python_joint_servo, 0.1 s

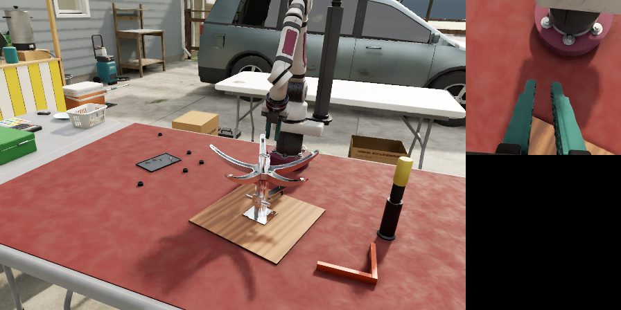R joints -1 9 133 -30 76 -18, 171 -30 165, -42 -13 -90, -6 99 -12, 19. Camera 1217 218 557, -86 -32 -40, -36 93 3
arm.servo_j([-0.009, 0.149, 2.314, -0.516, 1.321, -0.310])
arm.gripper.move(0.019)

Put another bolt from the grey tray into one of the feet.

arm.servo_j([0.206, 0.116, 2.320, -0.410, 1.248, -0.202])
arm.gripper.move(0.015)
